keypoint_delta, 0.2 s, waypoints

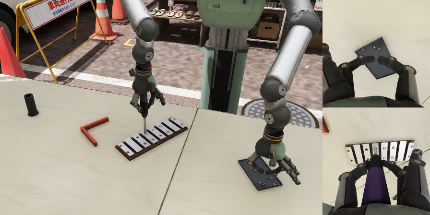R -61 657 988, 0 100 4, 76 -3 65, 21, tips 0 -21 144, 23 87 142, 0 18 145, -23 78 145. L 359 759 733, 1 100 -6, -95 3 30, 5, tips 0 12 129, 23 -102 129, 0 -11 131, -23 -102 129. Base. Camera 808, 0 56 83, 100 -1 0

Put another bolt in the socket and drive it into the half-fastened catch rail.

R499505501512500509490500490t500523490i500502498m500465480 L500500500t500500500i500500500m500501500r500500500 B500500500
